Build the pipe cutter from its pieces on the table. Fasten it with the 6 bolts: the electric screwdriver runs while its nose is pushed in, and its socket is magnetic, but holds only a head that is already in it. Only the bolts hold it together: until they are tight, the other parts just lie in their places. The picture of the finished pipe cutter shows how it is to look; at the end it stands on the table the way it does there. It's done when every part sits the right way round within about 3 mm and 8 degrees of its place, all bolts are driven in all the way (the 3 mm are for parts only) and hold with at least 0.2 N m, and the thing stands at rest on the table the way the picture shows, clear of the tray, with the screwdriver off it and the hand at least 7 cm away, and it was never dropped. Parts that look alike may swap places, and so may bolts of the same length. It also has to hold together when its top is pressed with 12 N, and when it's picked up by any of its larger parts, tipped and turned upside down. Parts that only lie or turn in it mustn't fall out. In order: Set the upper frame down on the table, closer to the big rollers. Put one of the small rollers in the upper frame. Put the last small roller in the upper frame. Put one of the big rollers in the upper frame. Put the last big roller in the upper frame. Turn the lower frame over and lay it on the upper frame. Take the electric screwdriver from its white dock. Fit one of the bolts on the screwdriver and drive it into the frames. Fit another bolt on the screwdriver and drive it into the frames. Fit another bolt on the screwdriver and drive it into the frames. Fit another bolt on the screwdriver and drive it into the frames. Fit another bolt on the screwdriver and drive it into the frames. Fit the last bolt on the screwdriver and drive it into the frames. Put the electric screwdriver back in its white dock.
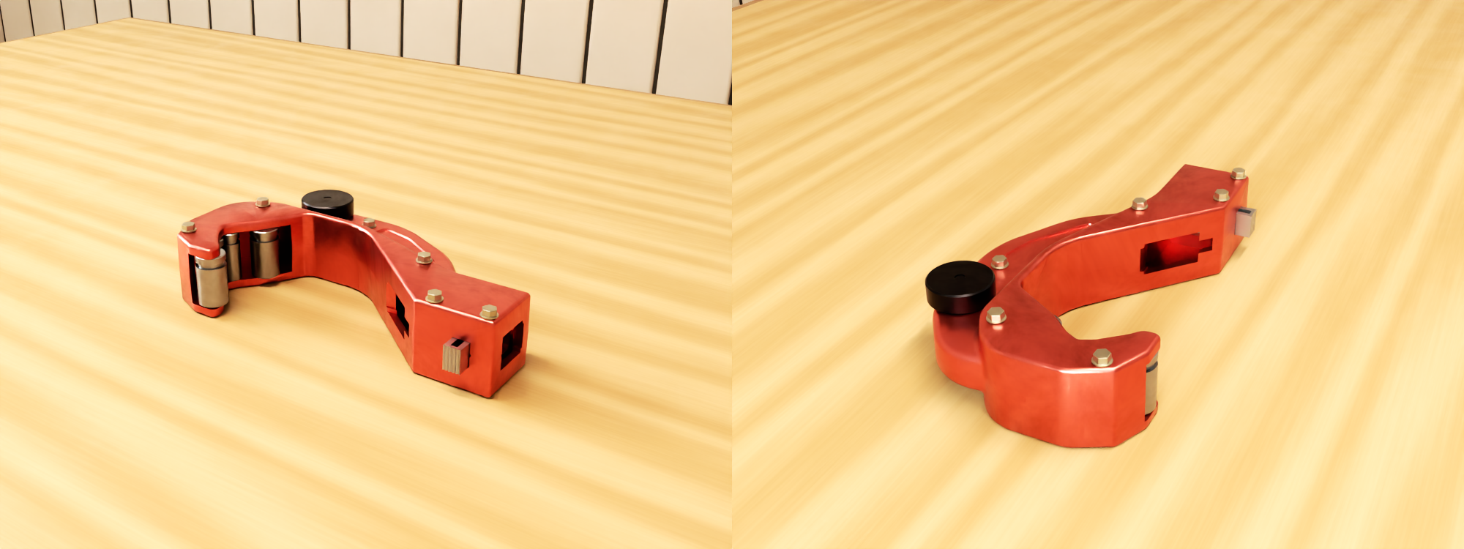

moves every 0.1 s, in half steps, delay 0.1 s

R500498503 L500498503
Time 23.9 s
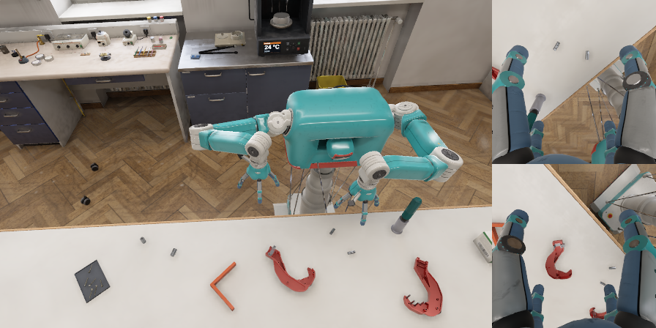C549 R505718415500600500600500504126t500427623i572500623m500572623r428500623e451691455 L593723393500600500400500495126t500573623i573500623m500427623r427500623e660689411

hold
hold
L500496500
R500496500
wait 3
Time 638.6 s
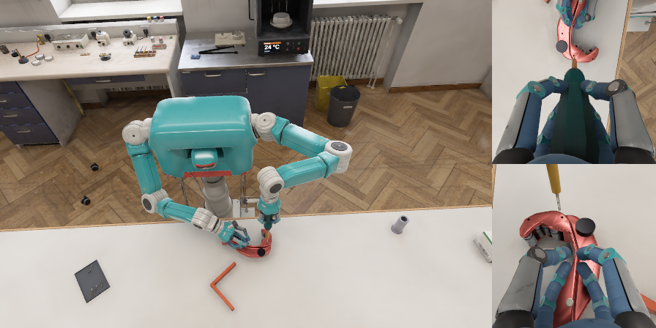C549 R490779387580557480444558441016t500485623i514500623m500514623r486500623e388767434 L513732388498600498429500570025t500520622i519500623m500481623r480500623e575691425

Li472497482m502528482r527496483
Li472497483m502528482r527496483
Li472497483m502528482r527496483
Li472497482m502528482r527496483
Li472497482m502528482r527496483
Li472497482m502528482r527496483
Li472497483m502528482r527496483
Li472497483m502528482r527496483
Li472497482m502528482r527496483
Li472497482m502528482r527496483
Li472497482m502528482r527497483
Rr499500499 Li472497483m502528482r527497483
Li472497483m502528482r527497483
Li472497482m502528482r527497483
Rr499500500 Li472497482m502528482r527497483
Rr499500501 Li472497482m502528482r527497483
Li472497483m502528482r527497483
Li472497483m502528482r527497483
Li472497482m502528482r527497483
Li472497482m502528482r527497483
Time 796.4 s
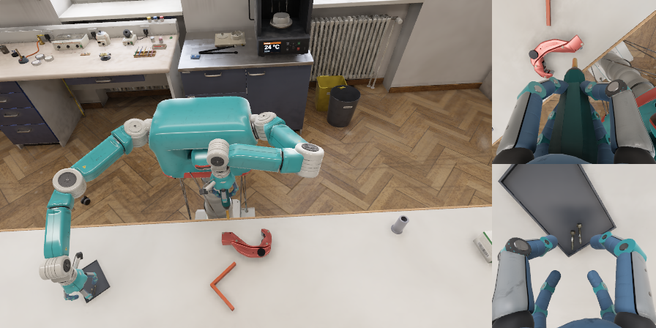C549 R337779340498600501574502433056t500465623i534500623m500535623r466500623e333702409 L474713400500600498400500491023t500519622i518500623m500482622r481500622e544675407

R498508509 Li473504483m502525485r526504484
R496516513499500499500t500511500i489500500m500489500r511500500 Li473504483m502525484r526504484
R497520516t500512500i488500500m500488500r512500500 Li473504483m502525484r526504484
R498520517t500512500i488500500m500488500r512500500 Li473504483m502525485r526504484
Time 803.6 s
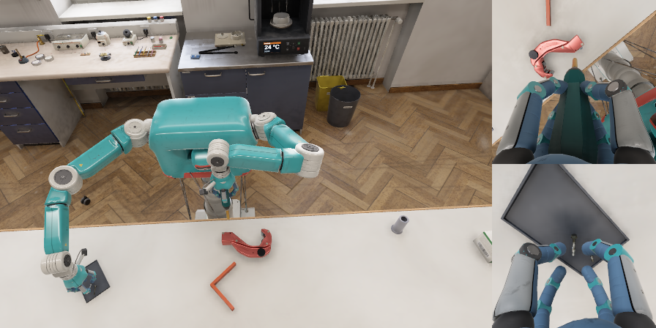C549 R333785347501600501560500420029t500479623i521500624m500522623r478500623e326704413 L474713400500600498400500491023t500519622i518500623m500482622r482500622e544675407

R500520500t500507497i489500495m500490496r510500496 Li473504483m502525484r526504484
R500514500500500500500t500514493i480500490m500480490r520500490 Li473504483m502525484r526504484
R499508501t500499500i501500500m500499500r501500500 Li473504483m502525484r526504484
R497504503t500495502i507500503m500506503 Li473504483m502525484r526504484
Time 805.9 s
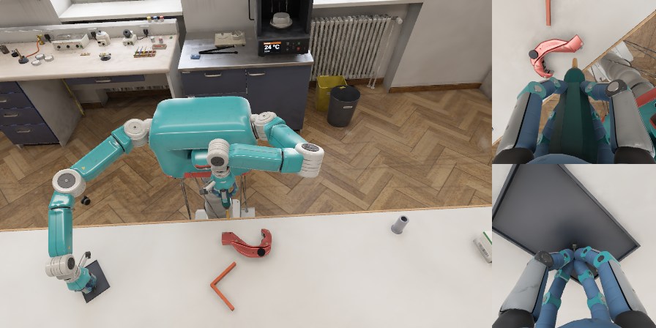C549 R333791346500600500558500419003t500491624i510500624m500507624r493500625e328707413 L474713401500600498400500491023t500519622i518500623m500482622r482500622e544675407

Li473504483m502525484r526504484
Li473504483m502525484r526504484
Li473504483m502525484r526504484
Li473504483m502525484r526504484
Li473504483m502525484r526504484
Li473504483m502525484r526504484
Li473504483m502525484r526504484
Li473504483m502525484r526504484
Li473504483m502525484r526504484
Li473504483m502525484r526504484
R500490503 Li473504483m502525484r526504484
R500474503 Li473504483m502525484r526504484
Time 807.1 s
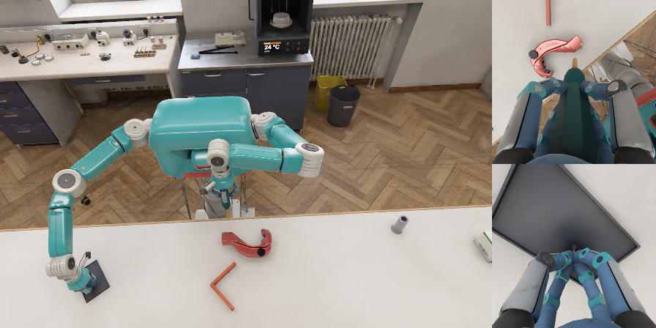C549 R333791347500600500558500419000t500493623i507500623m500507623r493500623e328707413 L474713401500600498400500491023t500519622i518500623m500482622r482500622e544675407

R500454503 Li473504483m502525484r526504484
R504440504t500507497i490500495m500491495r510500495 Li473504483m502525484r526504484
R515436508t500508496i489500494m500490494r511500494 Li473504483m502525484r526504484
R522440512t500508495i488500493m500488493r513500493 Li473504483m502526484r526504484
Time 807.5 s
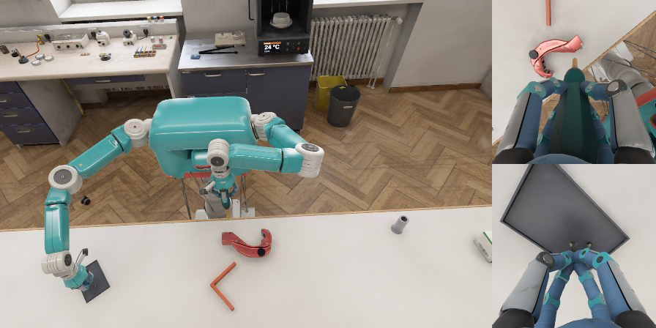C549 R333783347500600500559500419000t500493623i507500623m500507623r493500623e326702414 L474713401500600498400500491023t500519622i518500623m500482622r482500622e544675407

R526452516498482493500t500509495i486500492m500487492r514500492 Li473504483m502526484r526504484
R529464518496458486500t500510494i485500491m500485491r515500491 Lt500482491i473504483m502525484r526504484
R532474521494444483500t500511494i484500490m500484490r516500490 Li473504483m502525484r526504484
R538482521489442482500t500512493i483500489m500483489r518500489 Li473504483m502525484r526504484
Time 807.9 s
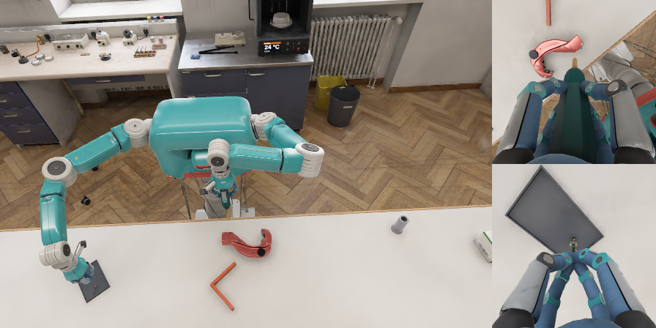C549 R339773349505600499570496428000t500494623i506500623m500506623r494500623e322696418 L474713400500600498400500491023t500519622i518500623m500482622r482500622e544675407

R545488525488442481500t500512492i482500488m500482488r519500487 Li473504483m502525484r526504484
R551490527486442482500t500513492i480500487m500481487r520500487 Lt500482490i473504483m502525484r526504484
R552492529485442484500t500514491i479500486m500480486r521500485 Li473504483m502525484r526504484
R554494527482442484500 Li473504483m502525484r526504484
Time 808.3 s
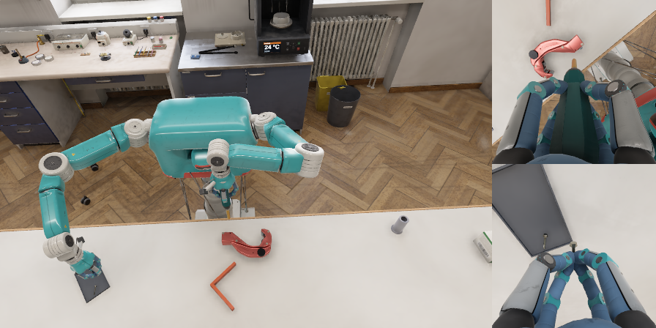C549 R349770354520598496592480466000t500494623i506500623m500506623r494500623e317696423 L474713400500600498400500491023t500519622i518500623m500483622r482500622e544675407

R554496527478442483500i480500486 Li473504483m502525484r526504484
R552496529477444484500 Li473504483m502525484r526504484
R552494529475446486500 Li473504483m502525484r526504484
R555494529472444486500e489504515 Li473504483m502525484r526504484
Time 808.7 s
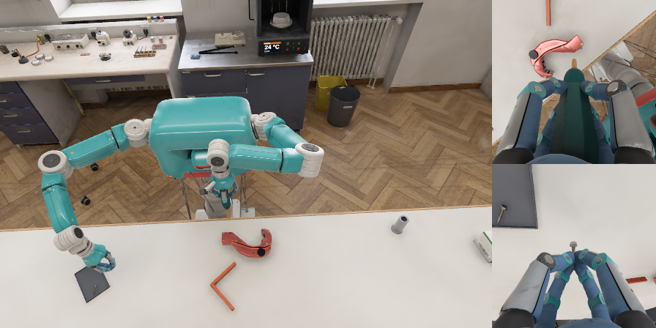C549 R361770360534594493594467511000t500494623i506500623m500506623r494500623e314697427 L474713400500600498400500491023t500519622i518500623m500483622r482500622e544675407

R555494529470446486500 Li473504483m502525484r526504484
R554496530470448486500 Li473504483m502525484r526504484
R552494529467448486500 Li473504483m502525484r526504484
R552494529465448487500 Li473504483m502525484r526504484
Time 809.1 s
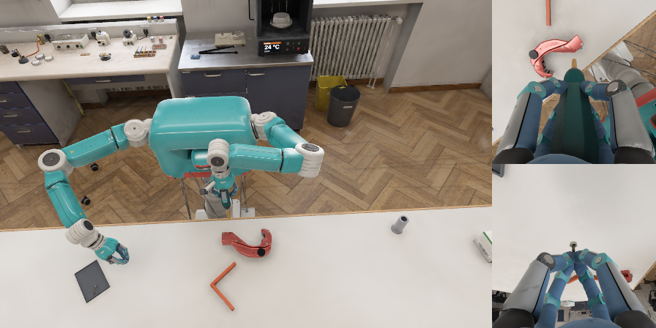C549 R373769365547588489577466554000t500495623i506500623m500506623r494500623e312699430 L474713401500600498400500491023t500519622i518500623m500483622r482500622e544675407

R552496529463450488500 Li473504483m502525485r526504484
R555496529461452489500 Li473504483m502525485r526504484
R554496530458454489500 Li473504483m502525485r526504484
R552496529457454488500 Li473504483m502525485r526504484
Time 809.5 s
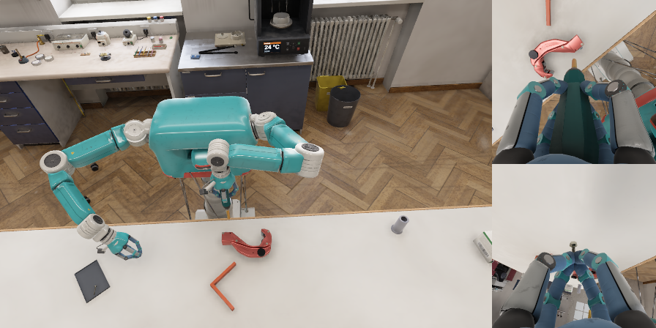C549 R385769371559580486547480586000t500495623i506500623m500506623r494500623e310703432 L474713401500600498400500491023t500519622i518500623m500483622r482500622e544675407

R552496529456456489500 Li473504483m502525485r526504484
R552496529454458491500 Li473504483m502525485r526504484
R554496527453460490500 Li473504483m502525485r526504484
R554496527453460490500 Li473504483m502525485r526504484
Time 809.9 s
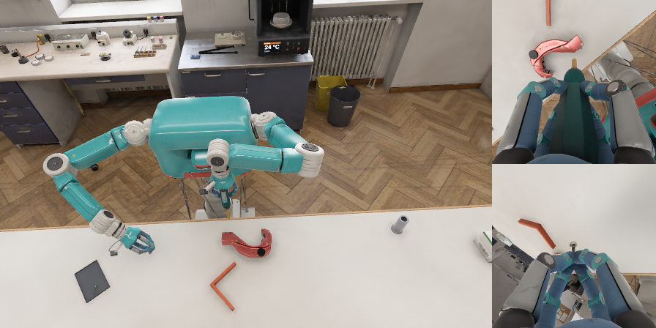C549 R397768377570569483515509598000t500495623i506500623m500506623r494500623e310709434 L474713401500600498400500491023t500519622i518500623m500483622r482500622e544675407

R554496527450462492500 Li473504483m502525485r526504484
R554494527447464493500 Li473504483m502525485r526504484
R554494527446466491500 Li473504483m502525485r526504484
R554496527446468491500 Li473504483m502525485r526504484
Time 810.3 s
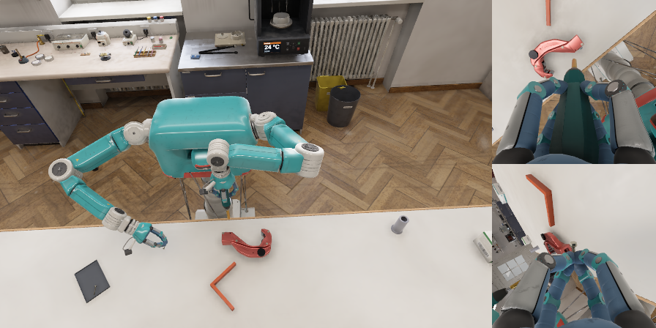C549 R409768382579558481489544589000t500495623i506500623m500506623r494500623e311717434 L474713400500600498400500491023t500519622i518500623m500483622r482500622e544675407

R554496527446472491500e514536496 Li473504483m502525485r526504484
R555498529444474493500 Li473504483m502525485r526504484
R554496530443474494500 Li473504483m502525485r526504484
R555494529442476493500 Li473504483m502525484r526504484
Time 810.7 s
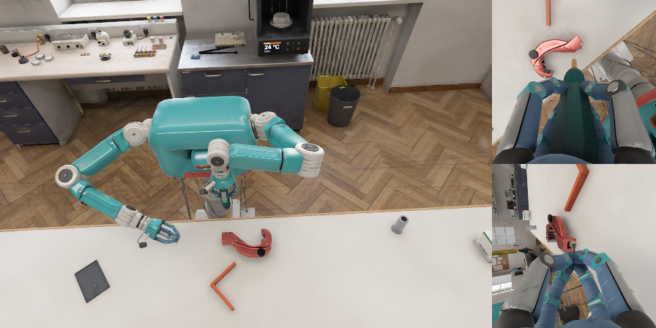C549 R421768388587544478476577559000t500495623i506500623m500506623r494500623e314725434 L474713401500600498400500491023t500519622i518500623m500483622r482500622e544675407

R555494529442478493500 Li473504483m502525484r526504484
R554494530442480493500 Li473504483m502525484r526504484
R552496529440484494500 Li473504483m502525485r526504484
R554498527439486493500 Lt500481489i473504483m502525485r526504484
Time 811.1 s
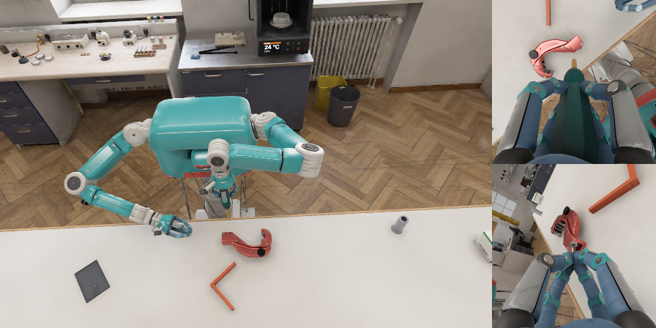C549 R433767394593530477473595516000t500495623i506500623m500506623r494500623e319734433 L474713401500600498400500491023t500519622i518500623m500483622r482500622e544675407

R554498527439488493500 Li473504483m502525485r526504484
R555496526437490494500 Li473504483m502525484r526504484
R555496523437492494500 Li473504483m502525485r526504484
R553496522440494494500 Li473504483m502525485r526504484
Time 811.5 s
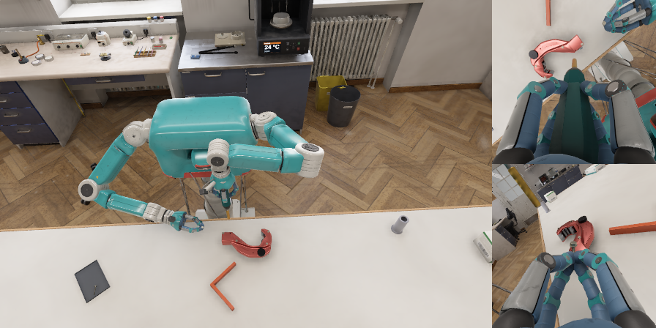C549 R445767399596514476478593469000t500495623i506500623m500506623r494500623e327748436 L474713400500600498400500491023t500519622i518500623m500482622r482500622e544675407

R556498519447496495500 Li473504483m502525485r526504484
R559498513457498496500 Li473504483m502525485r526504484
R563498506474500498500 Li473504483m502525485r526504484
R565500500490500499500 Li473504483m502525485r526504484
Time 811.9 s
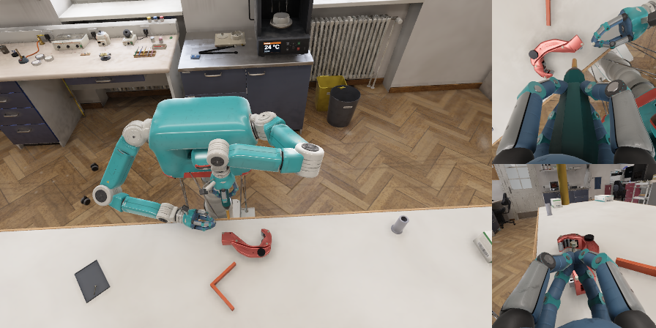C549 R458766403597501476483574435000t500495623i506500623m500506623r494500623e337758437 L474713401500600498400500491023t500519622i518500623m500482622r482500622e544675407

R555500496 Li473504483m502525485r526504484
R541500494 Li473504483m502525484r526504484
R522498496 Li473504483m502525484r526504484
Li473504483m502525484r526504484
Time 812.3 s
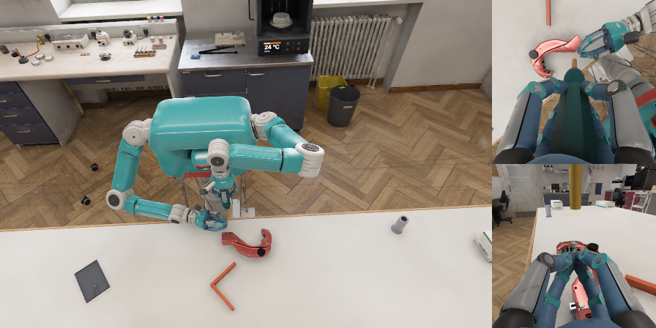C549 R470767402597500476483571431000t500495623i506500623m500506623r494500623e349764436 L474713401500600498400500491023t500519622i518500623m500482622r482500622e544675407

R500496500 Li473504483m502525485r526504484
Li473504483m502525485r526504484
Li473504483m502525484r526504484
Li473504483m502525484r526504484
Li473504483m502525484r526504484
Li473504483m502525485r526504484
Li473504483m502525485r526504484
Li473504483m502525485r526504484
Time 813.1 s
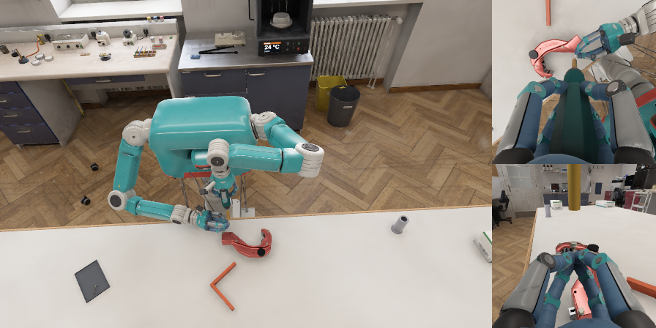C549 R470767401597500476483571432000t500495623i506500623m500506623r494500623e350765436 L474713401500600498400500491023t500519622i518500623m500482622r482500622e544675407

Li473504483m502525484r526504484
Li473504483m502525484r526504484
Li473504483m502525485r526504484
Li473504483m502525485r526504484
Li473504483m502525485r526504484
Li473504483m502525485r526504484
Li473504483m502525485r526504484
Li473504483m502525485r526504484
Li473504483m502525485r526504484
Li473504483m502525485r526504484
Li473504483m502525485r526504484
Li473504483m502525485r526504484
Li473504483m502525485r526504484
Li473504483m502525485r526504484
Li473504483m502525485r526504484
Li473504483m502525485r526504484
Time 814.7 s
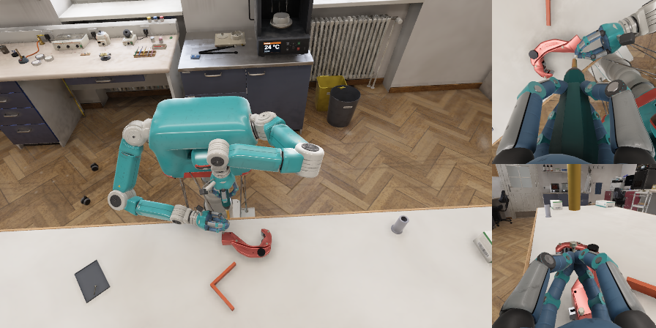C549 R470767401597500476483571432000t500495623i506500623m500506623r494500623e350765436 L474713401500600498400500491023t500519622i518500623m500482622r482500622e544675407

Li473504483m502525485r526504484
Li473504483m502525485r526504484
Li473504483m502525485r526504484
Li473504483m502525485r526504484
Li473504483m502525485r526504484
Li473504483m502525485r526504484
Li473504483m502525485r526504484
Li473504483m502525485r526504484
L500496503i473504483m502525485r526504484
L497502503i473504483m502525485r526504484
L496510504i473504483m502525485r526504484
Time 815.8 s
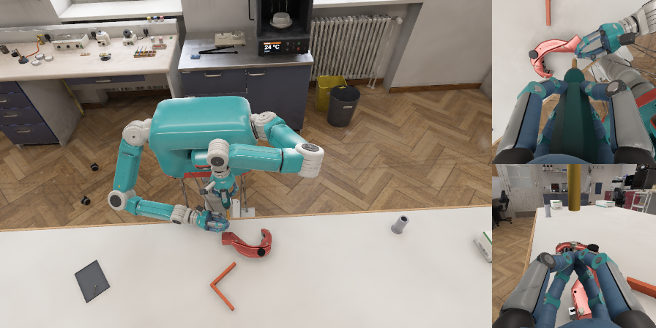C549 R470767401597500476483571432000t500495623i506500623m500506623r494500623e350765436 L474714401500600498400500491023t500519622i518500623m500482622r482500622e544675407

L495518506i473504483m502525485r526504484
L496520504i473504483m502525485r526504484
L497518503i473504483m502525485r526504484
L499514501i473504483m502525485r526504484
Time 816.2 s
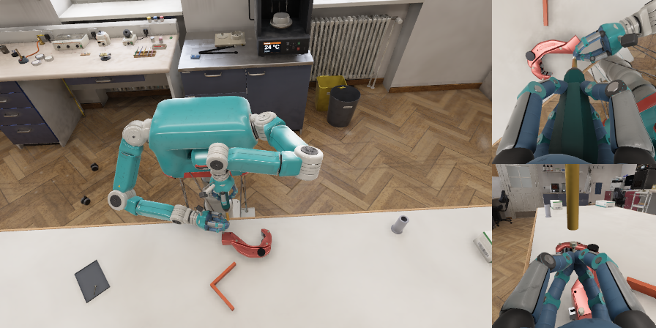C549 R470767401597500476483571432000t500495623i506500623m500506623r494500623e350765436 L473719401500600498400500491023t500519622i518500623m500482622r482500622e544677406

L500510503i473504483m502525485r526504484
L500506503i473504483m502525485r526504484
Li473504483m502525485r526504484
Li473504483m502525485r526504484
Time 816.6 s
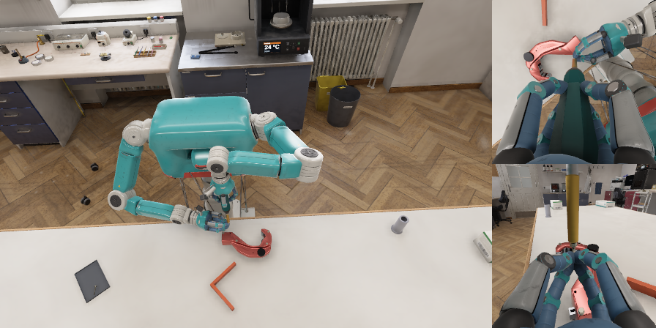C549 R470767401597500476483571432000t500495623i506500623m500506623r494500623e350765436 L473722401500600498400500491023t500519622i518500623m500482622r482500622e544679405

Li473504483m502525485r526504484
Li473504483m502525485r526504484
Li473504483m502525485r526504484
Li473504483m502525485r526504484
Li473504483m502525485r526504484
Li473504483m502525485r526504484
Li473504483m502525485r526504484
Li473504483m502525485r526504484
Li473504483m502525485r526504484
Li473504483m502525485r526504484
Li473504483m502525485r526504484
Li473504483m502525485r526504484
Li473504483m502525485r526504484
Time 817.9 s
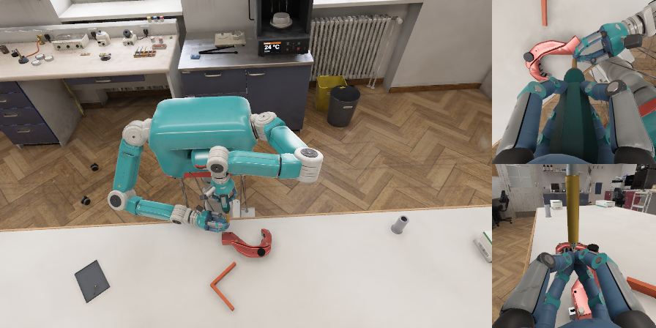C549 R470767401597500476483571432000t500495623i506500623m500506623r494500623e350765436 L473722401500600498400500491023t500519622i518500623m500482622r482500622e544679405

Li473504483m502525485r526504484
Li473504483m502525485r526504484
L500496503i473504483m502525485r526504484
L500498503i473504483m502525485r526504484
L500500503500514500500i473504483m502525485r526504484
L499498501500544500500i473504483m502525485r526504484
L499496501500566500500i473504483m502525485r526504484
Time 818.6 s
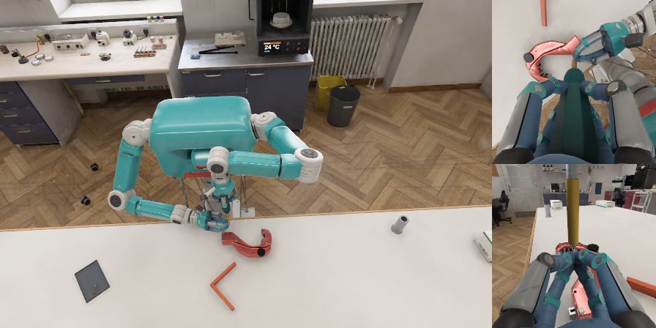C549 R470767401597500476483571432000t500495623i506500623m500506623r494500623e350765436 L473722401500600498400500495023t500519622i518500623m500482622r482500622e544680405

L500496503500572500500i473504483m502525485r526504484
L500496503500574500500i473504483m502525485r526504484
L501496501500574500500i473504483m502525485r526504484e501502501
L500496500500574500500i473504483m502525485r526504484e504488504
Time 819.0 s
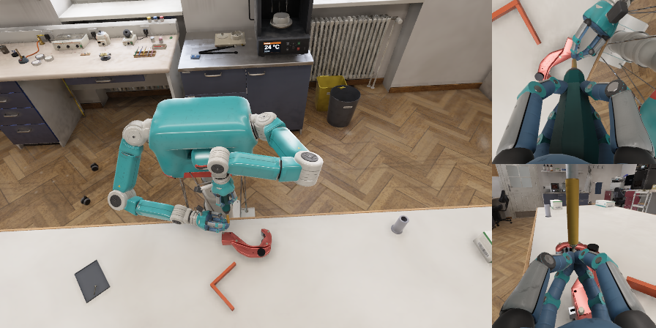C549 R470767401597500476483571432000t500495623i506500623m500506623r494500623e350765436 L473722401499600498411500545023t500519622i518500623m500482622r482500622e544683404

L499496501500574500500i473504483m502525485r526504484
L499494501500574500500i473504484m502525485r526504485
L500496503501574499500i473504484m502525485r526504485
L500494503500574500500i473504483m502525485r526504484e500498500
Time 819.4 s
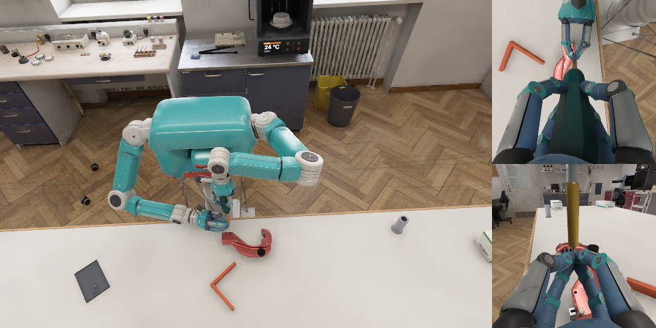C549 R471767401597500476483571432000t500495623i506500623m500506623r494500623e350764436 L473723401498600499448500586023t500519622i518500623m500482622r482500622e544683404

Re500504500 L500494503500574500500i473504483m502525485r526504484e503484506
R500496503 L500494503500560500500i473504483m502525485r526504484
L499496501500532500500i473504483m502525485r526504484
L499494501i473504483m502525485r526504484
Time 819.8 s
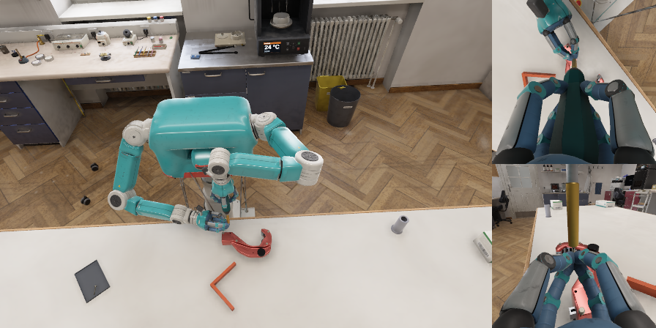C549 R470767402597500476483571432000t500495623i506500623m500506623r494500623e350765436 L473723401499600500497500600023t500519622i518500623m500482622r481500622e545683405

Li473504483m502525485r526504484
Li473504483m502525485r526504484
Li473504483m502525485r526504484
Li473504483m502525485r526504484
Li473504483m502525485r526504484
Li473504483m502525485r526504484
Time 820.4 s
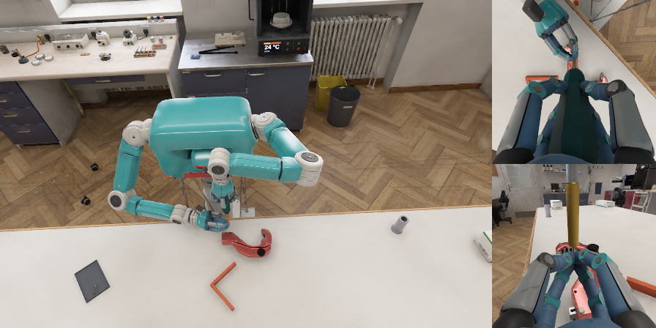C549 R470767401597500476483571432000t500495622i506500623m500506623r494500623e350765436 L473723401498600500501500600023t500519622i518500623m500482622r481500622e544683404

Li473504483m502525485r526504484
Li473504483m502525485r526504484
Li473504483m502525485r526504484
Li473504483m502525485r526504484
Li473504483m502525485r526504484
Li473504483m502525485r526504484
Li473504483m502525485r526504484
Li473504483m502525485r526504484
Li473504483m502525485r526504484
Li473504483m502525485r526504484
Li473504483m502525485r526504484
Li473504483m502525485r526504484
L500492503i473504483m502525485r526504484
Li473504483m502525485r526504484
L500492503i473504483m502525485r526504484
Li473504483m502525485r526504484
Li473504483m502525485r526504484
Li473504483m502525485r526504484
Li473504483m502525485r526504484
Li473504483m502525485r526504484
Li473504483m502525485r526504484
Li473504483m502525485r526504484
Li473504483m502525485r526504484
Li473504483m502525485r526504484
Li473504483m502525485r526504484
Li473504483m502525485r526504484
Li473504483m502525485r526504484
Li473504483m502525485r526504484
Li473504483m502525485r526504484
Li473504483m502525485r526504484
Li473504483m502524485r526504484
Li473504483m502524485r526504484
Li473504483m502524485r526504484
Li473504483m502525485r526504484
Li473504483m502525485r526504484
Li473504483m502524485r526504484
Li473504483m502524485r526504484
Li473504483m502524485r526504484
Li473504483m502524485r526504484
Li473504483m502524485r526504484
Li473504483m502524485r526504484
Li473504483m502524485r526504484
Li473504483m502524485r526504484
Li473504483m502524485r526504484
Li473504483m502524485r526504484
Li473504483m502524485r526504484
Li473504483m502524485r526504484
Li473504483m502524485r526504484
Li473504483m502524485r526504484
Li473504483m502524485r526504484
Li473504483m502524485r526504484
Li473504483m502524485r526504484
Li473504483m502524485r526504484
Li473504483m502524485r526504484
Li473504483m502524485r526504484
Li473504483m502524485r526504484
Li473504483m502524485r526504484
Li473504483m502524485r526504484
Li473504483m502524485r526504484
Li473504483m502524485r526504484
Rt500510493i484500489m500484489r517500489 Li473504483m502524485r526504484
R499500501t500500497i496500495m500496495r504500495 Li473504483m502524485r526504484
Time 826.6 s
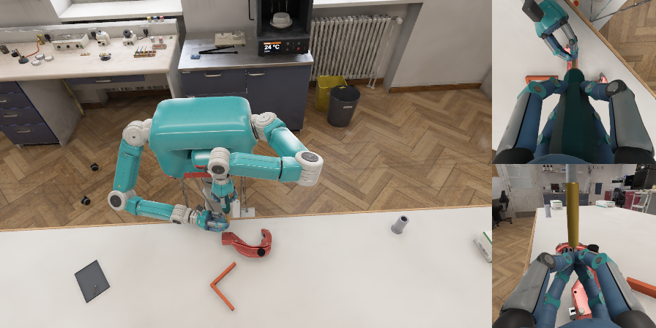C549 R470767401597500476483571432000t500495623i506500623m500506623r494500623e350765436 L473723401498600500501500600023t500519622i518500623m500482622r481500622e545683404

Rt500491500i508500500m500508500r492500500 Li473504483m502524485r526504484
Rt500489501i511500501m500510501r489500501 Li473504483m502524485r526504484
Li473504483m502524485r526504484
Ri506500501m500506501r494500501 Li473504483m502524485r526504484
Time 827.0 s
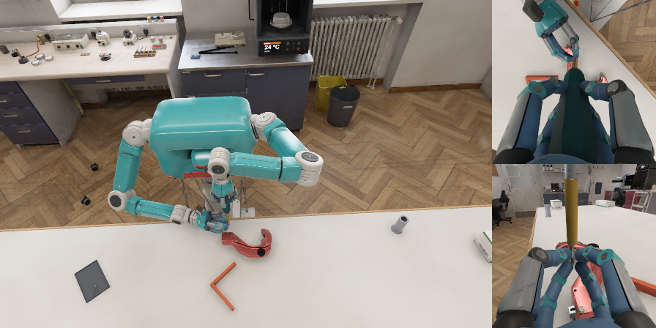C549 R470768401597500476483571432013t500486623i513500622m500513622r487500623e350765436 L473723401498600500501500600023t500519622i518500623m500482622r481500622e545683404

Li473504483m502524485r526504484
Li473504483m502524485r526504484
R490494505 Li473504483m502524485r526504484
R478494507 Li473504483m502524485r526504484
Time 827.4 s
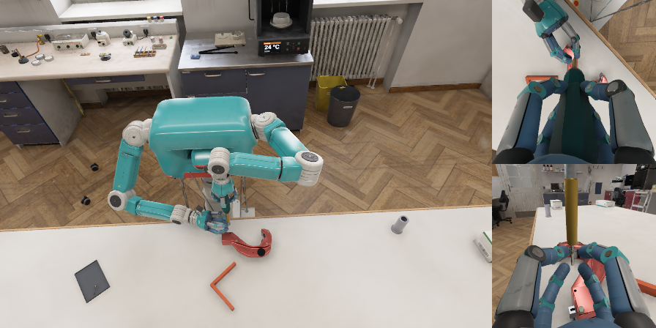C549 R470768402597500476483571432020t500483623i517500623m500517623r483500623e350765436 L473723401498600500501500600023t500519622i518500623m500482622r481500622e545683404

R467498494506498505500 Li473504483m502524485r526504484
R463502475518496513500t500501500 Li473504483m502524485r526504484
R475502450529494521500 Li473504483m502524485r526504484
R487502431540494528500 Li473504483m502524485r526504484
